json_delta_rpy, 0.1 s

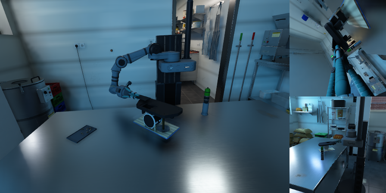R 367 -308 143, 72 69 0, -1 0 -100, 8. Base. Camera 1290 -282 512, -93 2 -37, 4 100 -5

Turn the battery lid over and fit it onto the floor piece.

{"arm": {"position": {"x": 0.0, "y": 0.0, "z": 5.0}, "grip": 0.00}}
